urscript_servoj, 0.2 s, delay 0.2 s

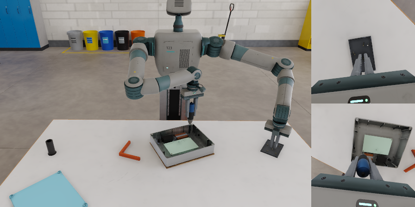R joints 75 5 -88 121 -104 98 91, 381 74 193, 0 0 -100, 40 -92 0, 37. L joints 58 70 -86 92 74 -76 167, 467 569 30, -17 12 -98, 62 78 -1, 9. Torso joints 773. Base. Camera 1604 -110 896, -89 -2 -46, -2 100 -1
servoj([1.3008, 0.0909, -1.5444, 2.1082, -1.8099, 1.7108, 1.5864]) # right
rq_move(182) # right
servoj([1.0154, 1.2252, -1.5050, 1.6141, 1.2992, -1.3306, 2.9159]) # left
rq_move(237) # left
set_torso([0.773])
set_base([0.000, 0.000, 0.0000])

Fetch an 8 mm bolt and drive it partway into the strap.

servoj([1.3022, 0.0906, -1.5427, 2.1091, -1.8078, 1.7120, 1.5874]) # right
rq_move(255) # right
servoj([0.9991, 1.2204, -1.5080, 1.6033, 1.2929, -1.3113, 2.9141]) # left
rq_move(236) # left
set_base([0.000, 0.000, -0.0002])
